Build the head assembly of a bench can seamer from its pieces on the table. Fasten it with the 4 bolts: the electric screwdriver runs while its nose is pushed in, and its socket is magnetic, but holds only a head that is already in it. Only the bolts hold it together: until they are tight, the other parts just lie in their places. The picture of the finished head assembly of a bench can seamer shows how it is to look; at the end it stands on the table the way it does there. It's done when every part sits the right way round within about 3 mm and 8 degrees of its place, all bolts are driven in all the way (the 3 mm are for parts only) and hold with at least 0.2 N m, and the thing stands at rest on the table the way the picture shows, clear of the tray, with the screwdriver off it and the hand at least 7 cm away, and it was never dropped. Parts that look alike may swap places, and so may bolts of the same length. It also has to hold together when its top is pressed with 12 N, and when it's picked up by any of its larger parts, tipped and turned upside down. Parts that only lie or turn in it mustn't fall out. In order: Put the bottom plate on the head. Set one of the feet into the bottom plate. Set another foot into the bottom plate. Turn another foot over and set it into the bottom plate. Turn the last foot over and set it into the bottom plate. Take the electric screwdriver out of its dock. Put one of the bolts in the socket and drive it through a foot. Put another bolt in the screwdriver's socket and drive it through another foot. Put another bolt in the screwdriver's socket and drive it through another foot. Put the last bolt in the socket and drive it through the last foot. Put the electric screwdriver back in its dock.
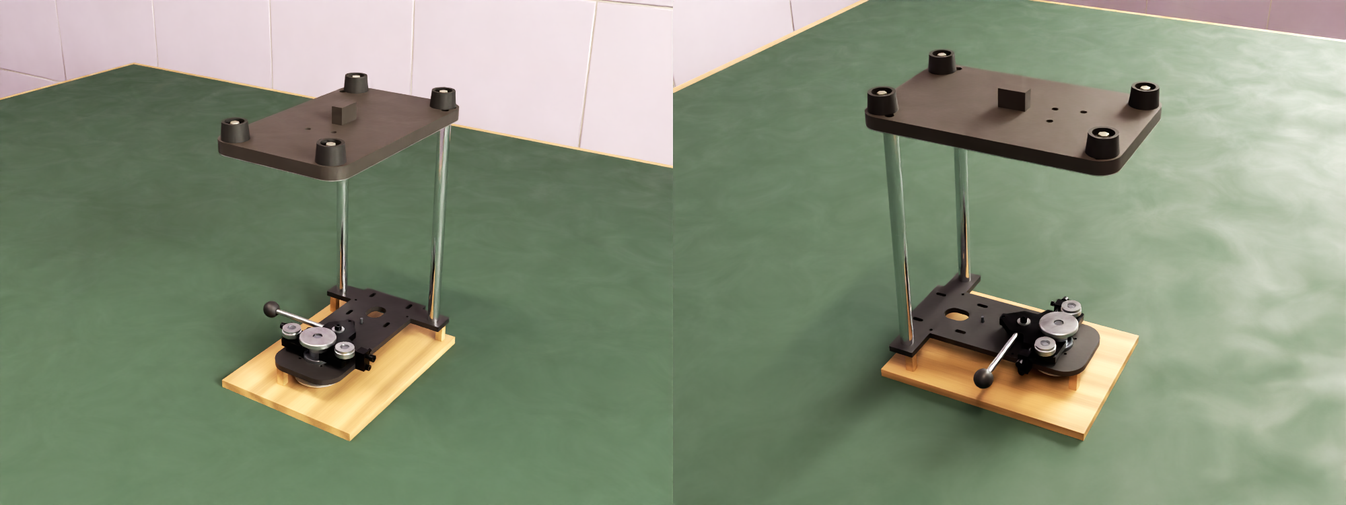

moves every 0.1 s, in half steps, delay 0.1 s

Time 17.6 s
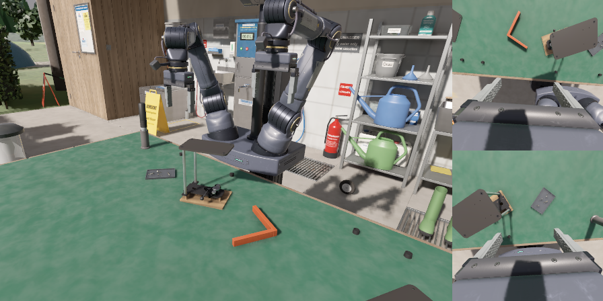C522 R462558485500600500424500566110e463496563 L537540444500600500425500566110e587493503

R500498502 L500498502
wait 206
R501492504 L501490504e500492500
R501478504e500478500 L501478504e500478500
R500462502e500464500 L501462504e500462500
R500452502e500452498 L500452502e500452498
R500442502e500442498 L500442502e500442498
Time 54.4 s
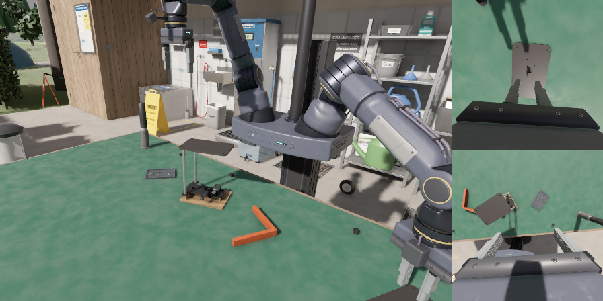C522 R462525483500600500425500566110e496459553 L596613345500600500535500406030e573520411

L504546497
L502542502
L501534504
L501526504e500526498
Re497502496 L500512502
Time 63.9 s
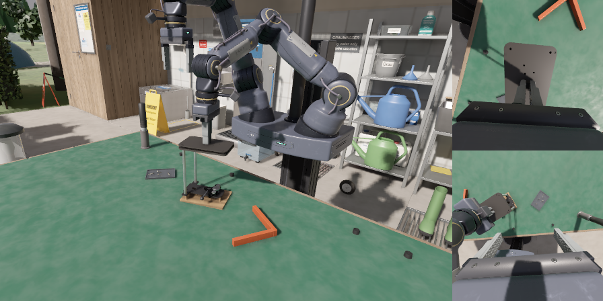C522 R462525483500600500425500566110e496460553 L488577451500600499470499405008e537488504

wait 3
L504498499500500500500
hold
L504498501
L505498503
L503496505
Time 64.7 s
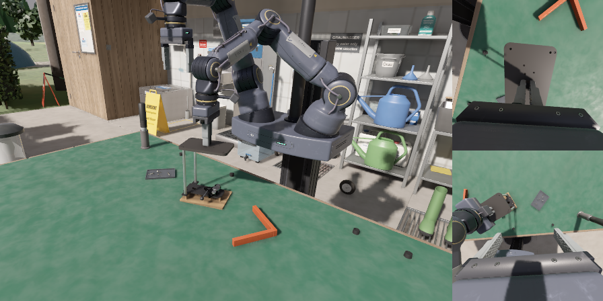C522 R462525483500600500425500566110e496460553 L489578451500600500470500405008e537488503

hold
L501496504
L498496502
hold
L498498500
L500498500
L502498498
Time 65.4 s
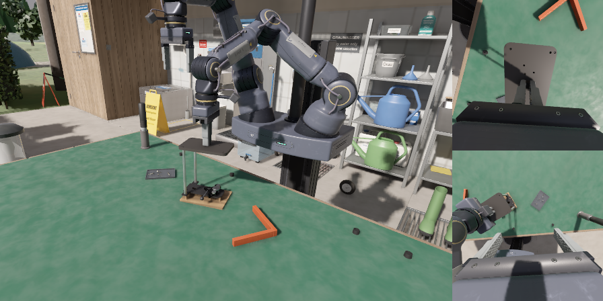C522 R462525483500600500425500566110e496460553 L488578451501600500470500405008e537488504

L504498499
hold
L504498501
L503498504
hold
hold
L500498502
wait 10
L500502502500500500522
hold
hold
hold
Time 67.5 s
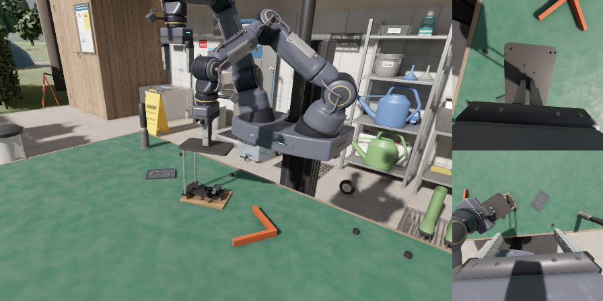C522 R462525483500600500425500566110e496460553 L488578451500600500470500405008e537488503

hold
hold
L504492499
L504474499
L502456502
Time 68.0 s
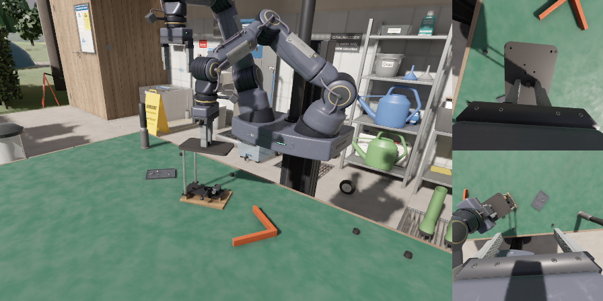C522 R462525483500600500425500566110e496460553 L488578451501600500470500405030e537488504

L502448502
L504454501
L504474501
hold
hold
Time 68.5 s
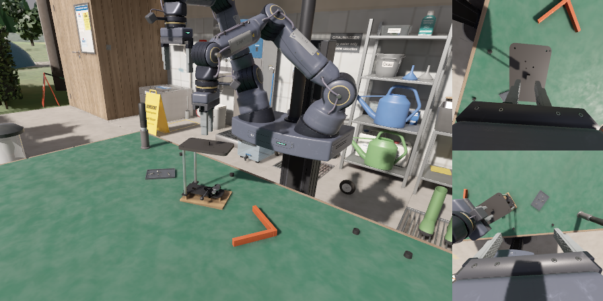C522 R462525483500600500425500566110e496460553 L488568451500600500470500405030e540484504

hold
L504498499
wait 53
L504500499500500500504e497506505
L524504495
L551512489
L580518481
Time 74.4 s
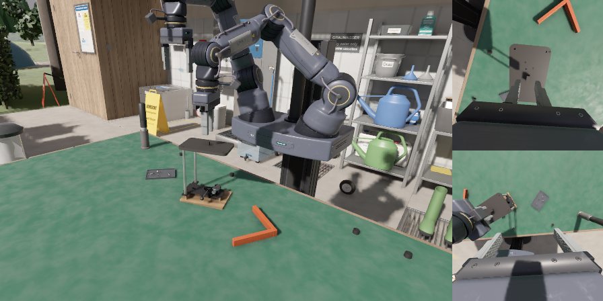C522 R462525483500600500425500566110e496460553 L490569451501600500470500405030e540484505

L598524478
L607524476
L609522473e526470488
L610520471
L614522468
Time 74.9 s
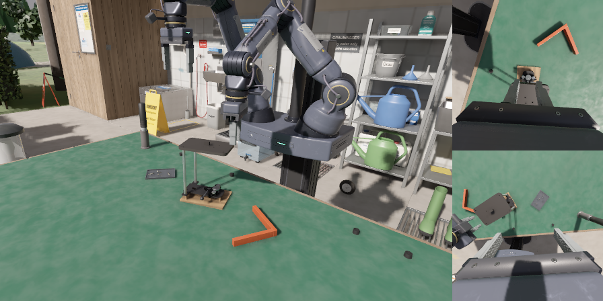C522 R462525483500600500425500566110e496460553 L513575445500600500470500405034e548476503

L612524469500504500500
L608526468500510500500
L605526464500518500500e525478442
L603524462500526500500
L601524463500530498500
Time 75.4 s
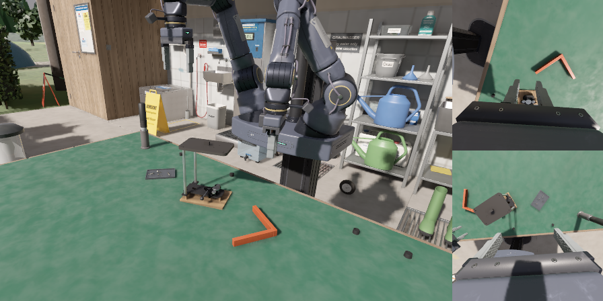C522 R462525483500600500425500566110e496460553 L541581437500600500463500407034e555469491

L598522461500532498500
L598524459500534500500
L598528459500534500500
L597528457498532500500
L595526454498532500500
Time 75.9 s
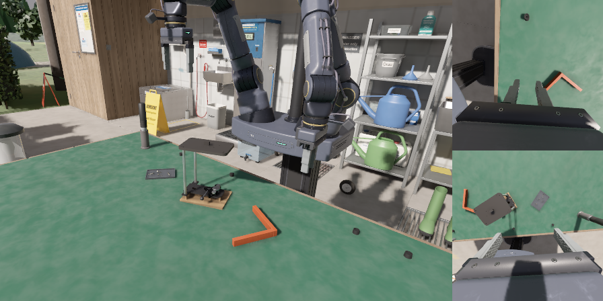C522 R462525483500600500425500566110e496460553 L567588426500600501438500421034e567464469

L592524450500532500500
L591524446500532498500
L588526441500532498500
L585530436500532500500
L584532432500532500500
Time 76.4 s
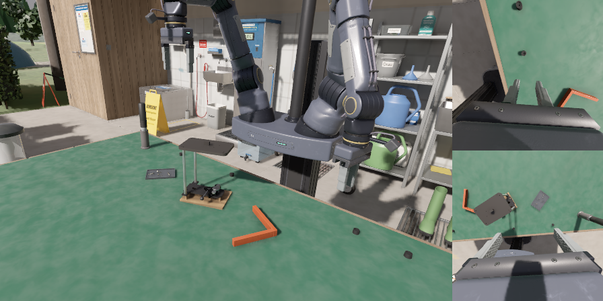C522 R462525483500600500425500566110e496460553 L588595414500600500420500440034e582467447

L584532432500532500500
L580534432500532500500
L580536430498534500500
L573540436498532500500e539552443
L564544444498528500500
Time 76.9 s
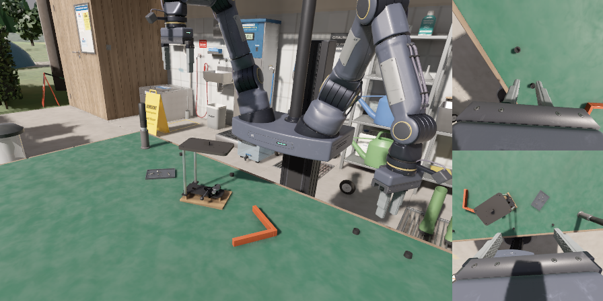C522 R462525483500600500425500566110e496460553 L612605394499600501405500469034e596478429

L546548458500522498500
L529544474500512498500
L514528489498506500500
hold
hold
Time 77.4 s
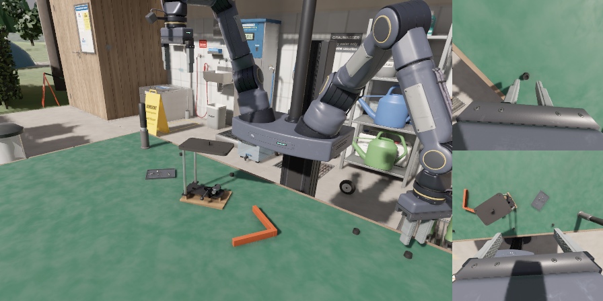C522 R462525483500600500425500566110e496460553 L623616384500600501401500485034e602490418

hold
hold
hold
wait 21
L500504502
L503520504
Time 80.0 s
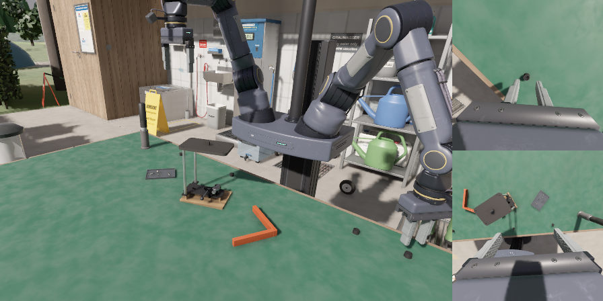C522 R462525483500600500425500566110e496460553 L623616384499600500401500485034e603490418

L505536505
L505540503
L504534499
L502528500
L501522504
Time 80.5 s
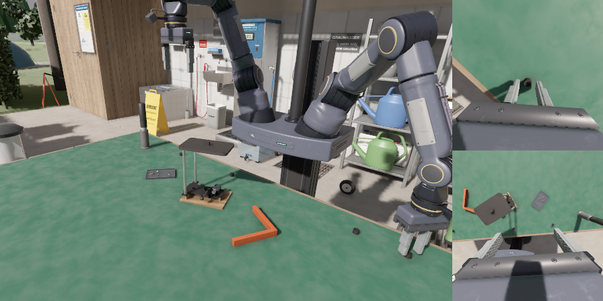C522 R462525483500600500425500566110e496460553 L624624384499600500401500485034e604495415

L499512504
hold
hold
L500498502500498500466
hold
hold
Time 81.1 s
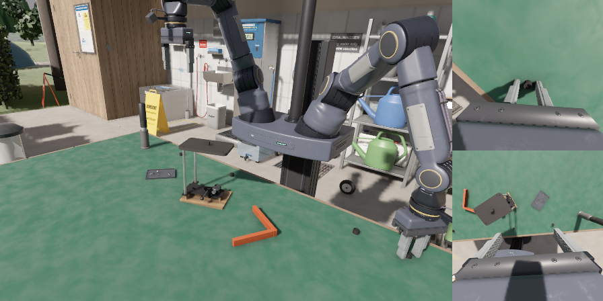C522 R462525483500600500425500566110e496460553 L624627384499600500401500485034e605498413

hold
hold
hold
hold
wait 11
L493484506
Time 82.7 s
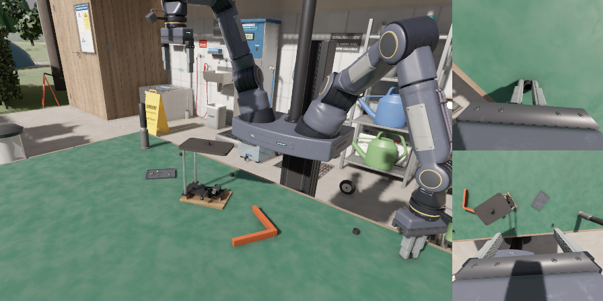C522 R462525483500600500425500566110e496460553 L624627384499600501401500485017e605498413

L480462510
L459444519
L439438529
L424438536
L416444538
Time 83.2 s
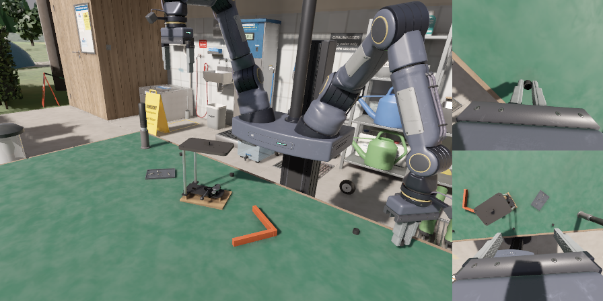C522 R462525483500600500425500566110e496460553 L616617387499600500401499485017e599489419

L412450537
L410454539
L407454542
L408458539
L406458540e439472560
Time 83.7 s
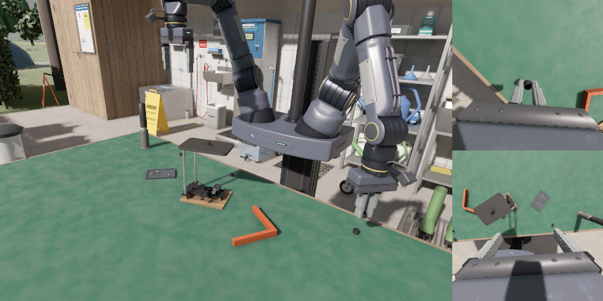C522 R462525483500600500425500566110e496460553 L593604397500600500401500485017e585476433

L410458541500502500500
L409458545
L410460547
L409462545
L408462541
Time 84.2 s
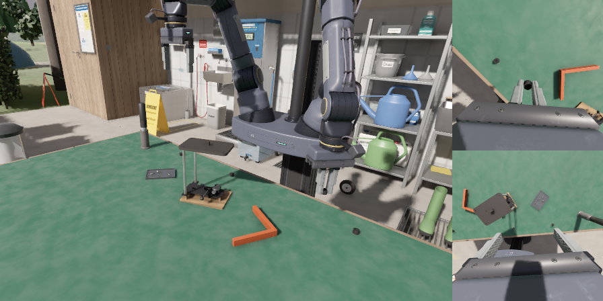C522 R462525483500600500425500566110e496460553 L569593408500600500401500485017e572469450

L408462539
L408462539
L410464541
L407462542
L407464542
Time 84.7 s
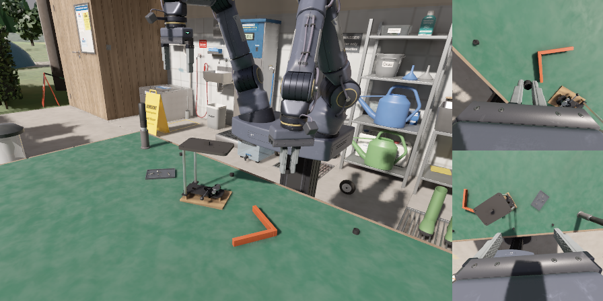C522 R462525483500600500425500566110e496460553 L547585417500600500401500485017e564466466

L410464539e467510550
L408464539
L405464542
L408470541
L412476541
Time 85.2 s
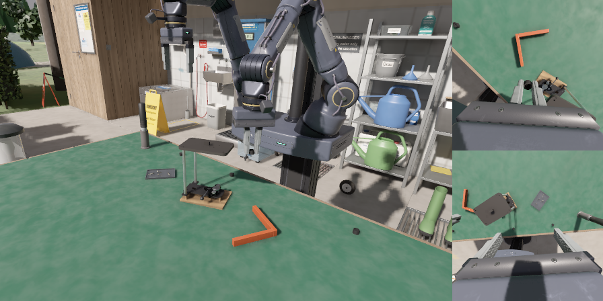C522 R462525483500600500425500566110e496460553 L520575428500600500401500485017e556469479

L424488536
L444500526
L470506514
L489502504
hold
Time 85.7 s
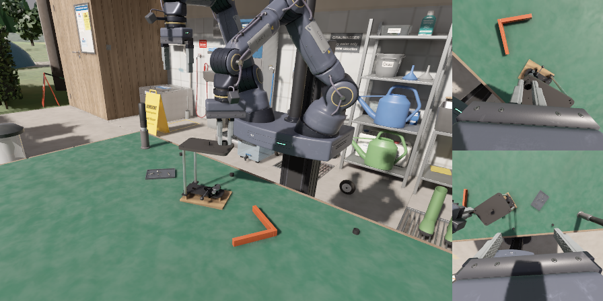C522 R462525483500600500425500566110e496460553 L503572436500600500401500485017e549473484

hold
hold
hold
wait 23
L502508502
L505522503
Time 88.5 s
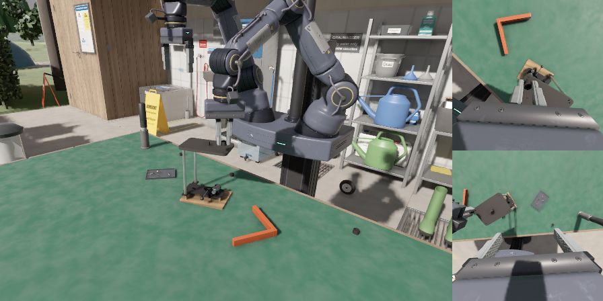C522 R462525483500600500425500566110e496460553 L502572436500600500401500485017e549473484

L505528503
L503520504
L502512502
L504508499
L504506499
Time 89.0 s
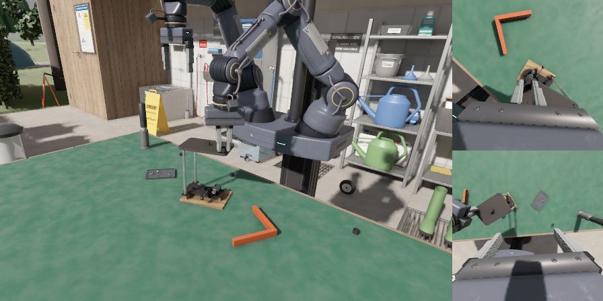C522 R462525483500600500425500566110e496460553 L502578437500600500401500485017e547475483

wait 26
L502500502500500500517
hold
hold
hold
hold
hold
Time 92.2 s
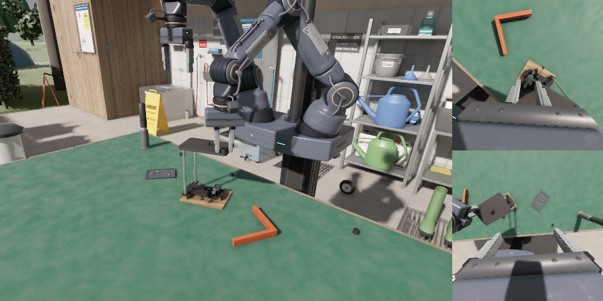C522 R462525483500600500425500566110e496460553 L503579437500600500401500485034e547475483

L502496500
L502484502
L504470501
L504462501
L502464502
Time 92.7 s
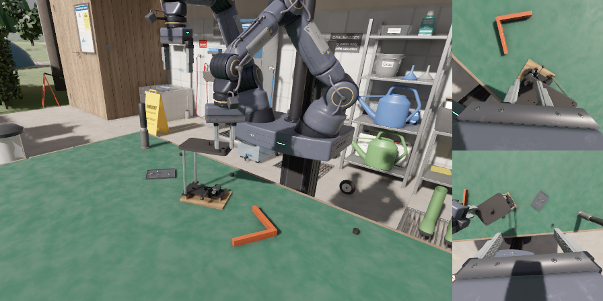C522 R462525483500600500425500566110e496460553 L503575437500600500401500485034e548474484

L500478502
hold
hold
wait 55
R502500502500500500460 L504496501
R501518516506490501460 L518486496500504500500
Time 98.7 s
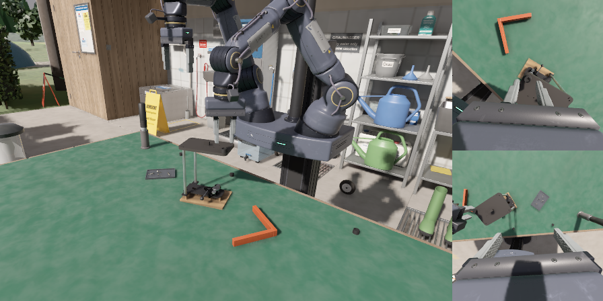C522 R462525483500600500425500566110e496460553 L503571437500600500401500485034e550472484

R499542537513478501460 L536472488500510500500e524482499
R497568556519466502460 L565478480500518500500
R493582567525458501460 L591498475500522500500
R492590571527454503460 L606518468500524500500
R490590569527454503500 L605530466500524500500
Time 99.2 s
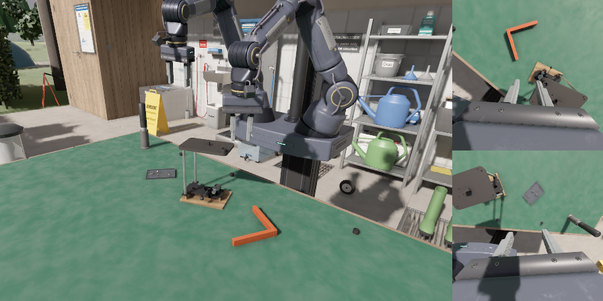C522 R460540495498599515410491543053e495460554 L517568432500600500400500499034e558467482

R490590569527454503500 L604536468500524500500
R488592572527454503500 L603540466500524500500
R489586568527454503500 L599542467500524498500
R489586568527454503500 L597546468500524498500
R487586566527454503500 L598548470500524500500
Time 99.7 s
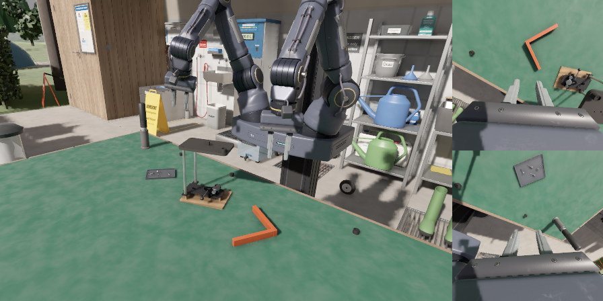C522 R457564513485593535401484500034e491462550 L543579423500600501402500520034e570463470

R487588568527452503500 L600550469500526500500
R489588564527454501500 L598548472500526500500
R489592564527454503500 L597548476500524500500
R488592562527454503500 L595548474498524500500
R490592561527454503500 L596552472498524498500
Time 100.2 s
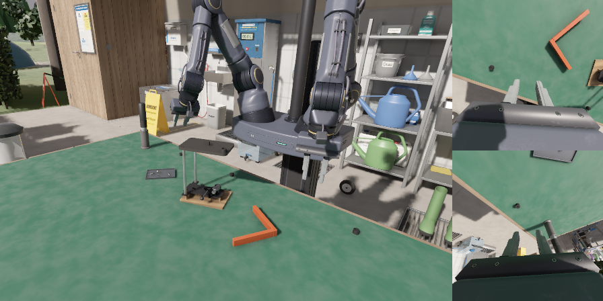C522 R453587529467582547411489456034e483468537 L568592416500600501409499542034e580464454

R491592557525454503500 L600556471500524498500
R489588553523456503500 L600558471500524500500
R490574539517468503500 L592558473500524500500
R495562527510480500500 L587560474500524500500
R499536513504490501500 L561556481500518500500
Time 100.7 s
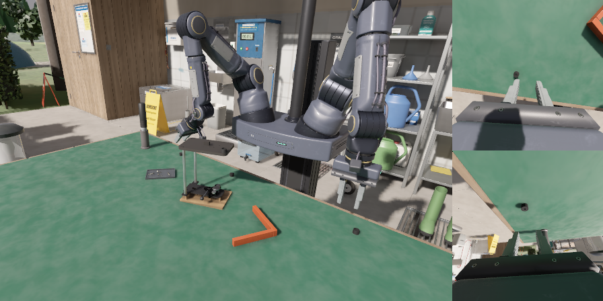C522 R450610542449572547432500427034e471489515 L593607408500600501421499561034e592473435

R499514506 L541550490498510500500
L520530498
L508510500
hold
hold
hold
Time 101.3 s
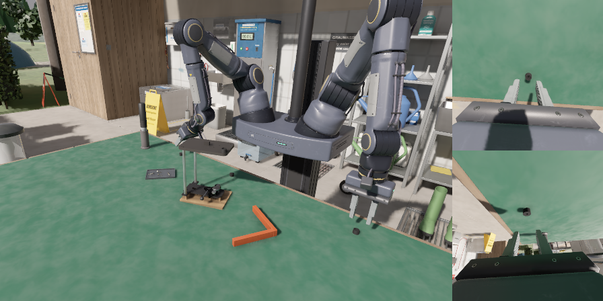C522 R450613543447571547434500425034e468495512 L600616406500600500425500566034e600481425

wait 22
L500506502
L499524504
L497536505
L500540502
L500532500
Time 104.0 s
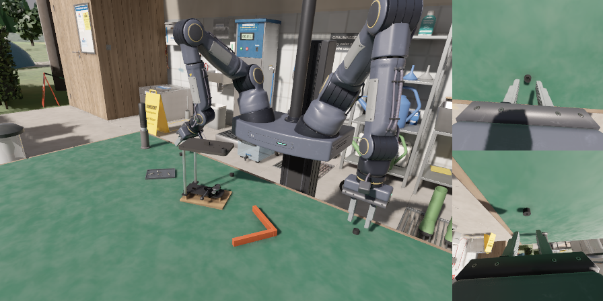C522 R450613543447571547434500425034e468495512 L600620406500600501425500566034e599485422

L502528502
L500520502
hold
hold
hold
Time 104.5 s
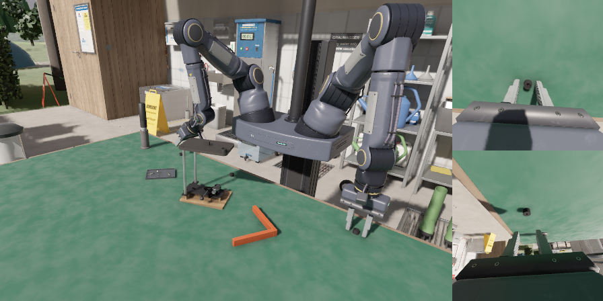C522 R450613543447571547434500425034e468495512 L600627406500600500425500566034e599490418

L500498502500500500466
hold
hold
hold
hold
hold
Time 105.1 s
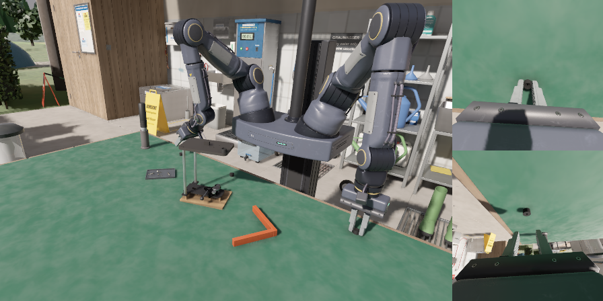C522 R450613543447571547434500425034e468495512 L600626406500600500425500566017e599490418

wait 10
L491482506
L478456513
L458436523
L437430533
L425434540
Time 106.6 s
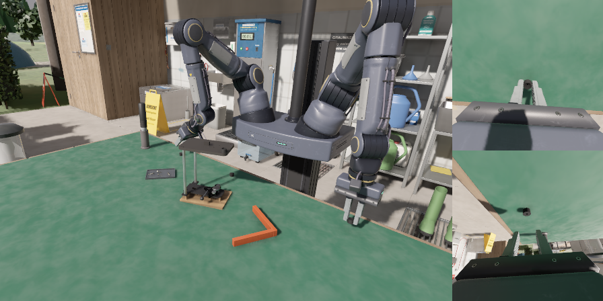C522 R450613543447571547434500425034e468495512 L594617409500600500425500566017e596483424

L417436542e428448576
L413436544
L412436547500502500500
L411440551
L409444552
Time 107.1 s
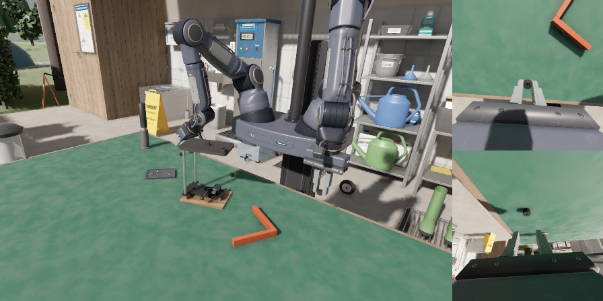C522 R450613543447571547434500425034e468495512 L572601420500600500425500566017e580469444

L409446552
L411450551
L410452549
L408452548
L406450548
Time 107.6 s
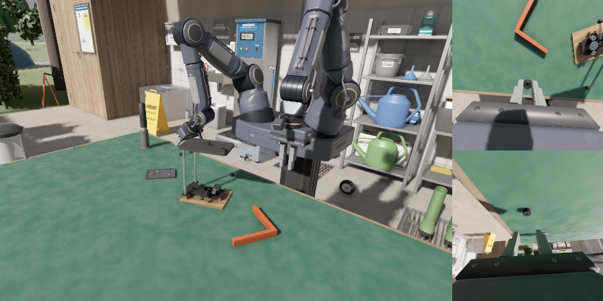C522 R450613543447571547434500425034e468495512 L548587433500600500425500566017e572463466

L408452548
L410454547
L408456550
L410460549
L412464547e468514541
